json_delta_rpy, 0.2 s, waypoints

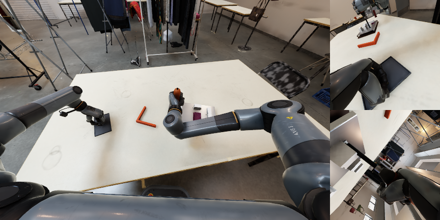R 588 -86 179, 70 -71 -3, 71 70 -2, 0, tips 38 58 105, 24 37 69, 6 36 69, -13 33 63. L 481 434 2, -25 8 -96, -24 96 14, 0, tips 17 -39 108, 24 -53 109, 6 -44 75, -13 -40 66. Base. Camera 127 2 598, 64 2 -77, 4 -100 0

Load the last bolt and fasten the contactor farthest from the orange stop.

{"right": {"position": {"x": -0.2, "y": 0.2, "z": 0.0}, "rotation": {"roll": 0.0, "pitch": 0.1, "yaw": 0.0}, "thumb": {"thumb_x": -0.8, "thumb_y": 2.1, "thumb_z": -1.1}, "index": {"index_x": -1.0, "index_y": 9.0, "index_z": -13.0}, "middle": {"middle_x": 3.0, "middle_y": 9.0, "middle_z": -11.0}, "ring": {"ring_x": 2.0, "ring_y": 11.0, "ring_z": -9.0}}, "left": {"position": {"x": 0.1, "y": 1.1, "z": 6.8}, "rotation": {"roll": 0.1, "pitch": 0.1, "yaw": -0.1}, "thumb": {"thumb_x": 1.0, "thumb_y": -3.3, "thumb_z": -1.7}, "index": {"index_x": 0.0, "index_y": 2.9, "index_z": -1.7}, "middle": {"middle_x": 0.0, "middle_y": 0.0, "middle_z": -2.8}, "ring": {"ring_x": 0.0, "ring_y": 0.3, "ring_z": -2.7}}, "base": {"forward": 0.0, "left": 0.1, "turn_left": 0.0}}
